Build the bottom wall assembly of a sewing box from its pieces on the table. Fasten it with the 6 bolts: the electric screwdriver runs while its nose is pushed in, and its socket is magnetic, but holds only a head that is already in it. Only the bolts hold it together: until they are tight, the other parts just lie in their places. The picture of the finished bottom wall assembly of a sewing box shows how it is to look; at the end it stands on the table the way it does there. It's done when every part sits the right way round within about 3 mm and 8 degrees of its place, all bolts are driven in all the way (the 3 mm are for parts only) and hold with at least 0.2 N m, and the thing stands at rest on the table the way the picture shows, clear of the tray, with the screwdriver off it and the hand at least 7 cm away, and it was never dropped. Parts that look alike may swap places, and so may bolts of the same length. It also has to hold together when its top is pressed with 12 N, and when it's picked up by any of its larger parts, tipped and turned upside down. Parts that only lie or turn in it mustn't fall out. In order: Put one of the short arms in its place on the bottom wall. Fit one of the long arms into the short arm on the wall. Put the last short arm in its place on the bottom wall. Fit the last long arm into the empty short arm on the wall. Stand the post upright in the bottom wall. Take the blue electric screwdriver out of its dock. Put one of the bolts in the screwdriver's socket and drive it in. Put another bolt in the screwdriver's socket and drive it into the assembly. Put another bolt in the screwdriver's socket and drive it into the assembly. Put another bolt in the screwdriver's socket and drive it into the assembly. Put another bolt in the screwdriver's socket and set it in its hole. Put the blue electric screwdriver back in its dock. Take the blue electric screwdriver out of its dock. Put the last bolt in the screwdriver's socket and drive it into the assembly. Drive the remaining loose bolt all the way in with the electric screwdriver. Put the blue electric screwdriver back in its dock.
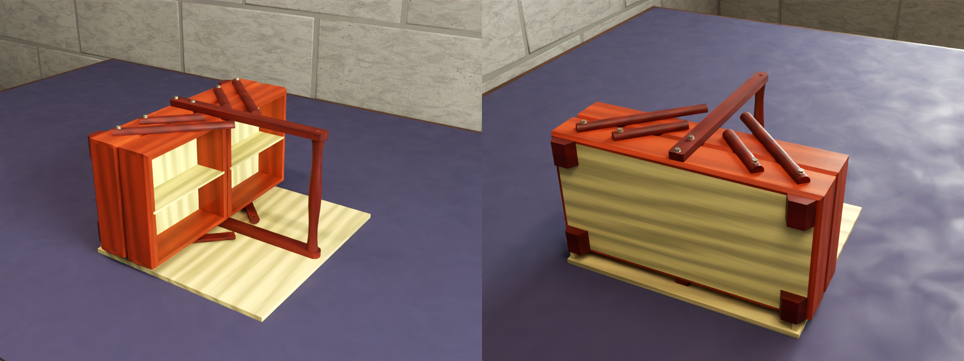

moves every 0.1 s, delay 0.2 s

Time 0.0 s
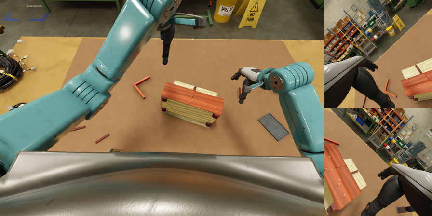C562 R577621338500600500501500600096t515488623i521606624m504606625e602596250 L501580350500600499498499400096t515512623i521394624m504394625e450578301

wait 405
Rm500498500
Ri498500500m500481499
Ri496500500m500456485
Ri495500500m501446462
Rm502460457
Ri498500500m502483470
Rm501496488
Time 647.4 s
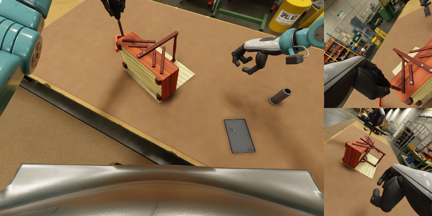C562 R568596342489599492444500583005t518533606i518562607m506544574e618571266 L457574395497600509425504434024t520482625i525442626m506445625e424547310

hold
Li497508497
hold
hold
hold
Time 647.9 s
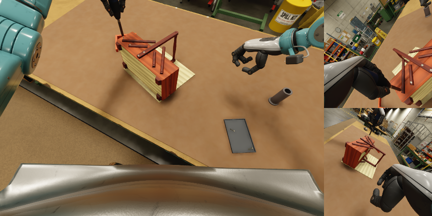C562 R568596342489599492444500583005t518533606i518562607m506544574e618571266 L457574395497600509425504434024t520482625i524442626m506445625e424547310

hold
L501499499
L501500499
L500501499
L500501500
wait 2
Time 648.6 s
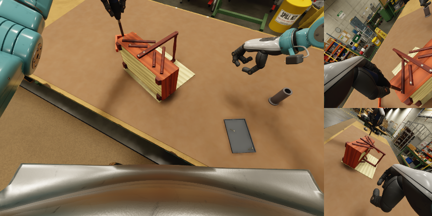C562 R568596342489599492444500583005t518533606i518562607m506544574e618571266 L457574395497600509425503434024t520482625i524442626m506445625e424548310

L500501499
Li499508498
L499499499
L500500500
hold
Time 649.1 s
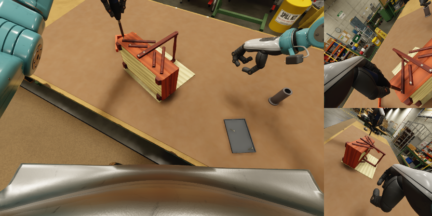C562 R568596342489599492444500583005t518533606i518562607m506544574e618571266 L457574395497600509425504434024t520482625i525442626m506445625e424548310

L501499501
hold
L500498500
L499500499
hold
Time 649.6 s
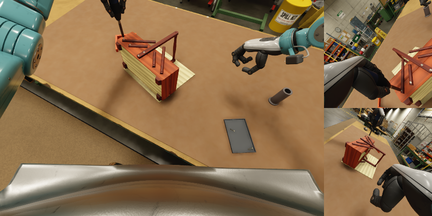C562 R568596342489599492444500583005t518533606i518562607m506544574e618571266 L457575395497600509425503434024t520482625i525442626m506445625e424548310

hold
hold
L501500500
L501501500
L501500499
hold
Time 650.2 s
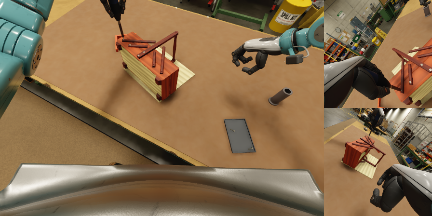C562 R568596342489599492444500583005t518533606i518562607m506544574e618571266 L457575395497600509425504434024t520482625i525442626m506445625e424548310

L500500500
L500501501
hold
L500499500
hold
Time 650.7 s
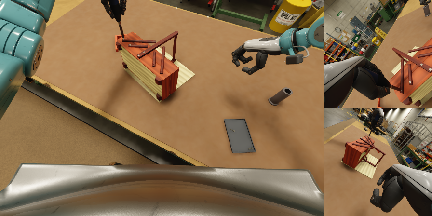C562 R568596342489599492444500583005t518533606i518562607m506544574e618571266 L457576395497600509425503434024t520482625i525442626m506445625e424549310

hold
Le511507501
hold
hold
hold
L500499500i498508497
